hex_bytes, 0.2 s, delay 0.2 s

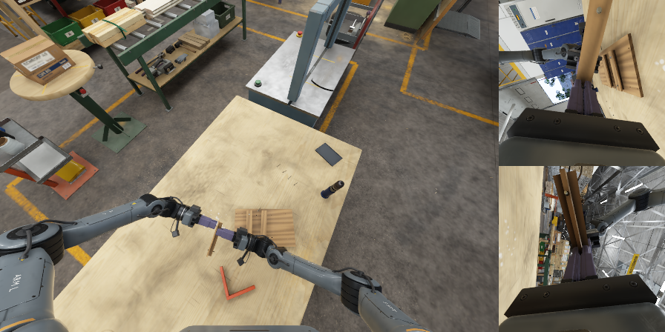R -130 773 59, -93 -22 30, 6 -89 -46, 5. L -154 755 87, 93 23 -30, -7 88 47, 6. Base. Head 0 64. Camera 931, 0 90 44, 100 0 0

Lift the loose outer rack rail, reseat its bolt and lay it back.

800800800800800800FFF800800800800800800FFF800800800800800
